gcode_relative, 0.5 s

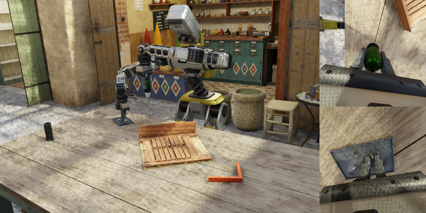R 396 -294 16, 0 0 -100, 44 90 0, 13. L 401 -81 259, -1 0 -100, 100 -1 -1, 36. Base. Camera 1705 1019 677, -75 -59 -30, -60 80 -6

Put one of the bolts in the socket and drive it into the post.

T1 G91 G1 X0.2 Y0.1 Z-1.4 A-0.1 B0.0 C-0.1 S10.6
T2 G91 G1 X0.0 Y0.0 Z0.0 A0.0 B0.0 C0.0 S25.7
